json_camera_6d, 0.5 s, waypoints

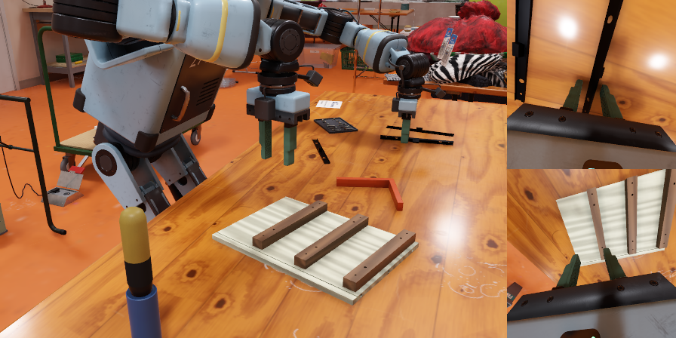R 45 -26 913, 2 93 37, 74 23 -63, 43. L 449 -95 1456, 2 93 37, -33 35 -88, 34. Base. Camera 471, -2 -93 -37
{"right": {"position": [0.045, -0.026, 0.913], "rotation": [0.671, -0.283, 0.686, 0.741, 0.234, -0.629], "gripper": 0.043}, "left": {"position": [0.449, -0.095, 1.456], "rotation": [0.944, 0.108, -0.312, -0.329, 0.354, -0.875], "gripper": 0.034}, "base": [0.000, 0.000, 0.000]}

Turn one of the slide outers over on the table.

{"right": {"position": [0.045, -0.026, 0.913], "rotation": [0.670, -0.283, 0.686, 0.742, 0.234, -0.628], "gripper": 0.043}, "left": {"position": [0.449, -0.094, 1.457], "rotation": [0.944, 0.106, -0.312, -0.329, 0.354, -0.875], "gripper": 0.000}, "base": [0.000, 0.000, 0.000]}
